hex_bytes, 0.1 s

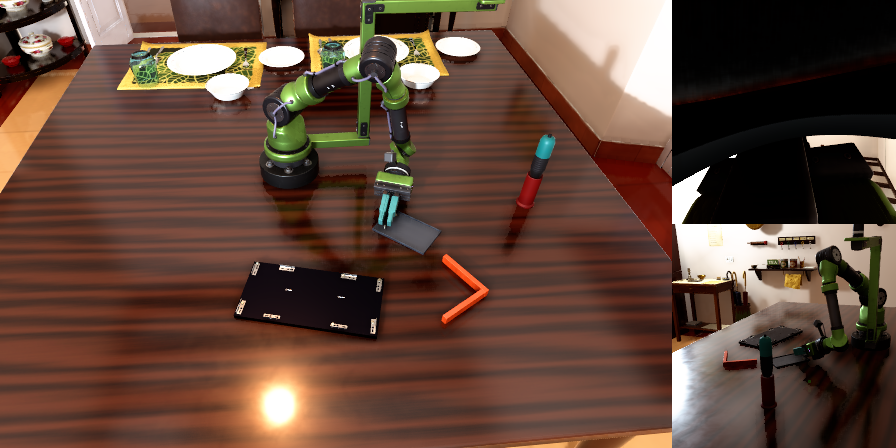R 124 840 870, -26 37 -89, 96 0 -28, 11. Camera 865, 0 70 71, 100 0 0

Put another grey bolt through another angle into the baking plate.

80B800805800800800E23
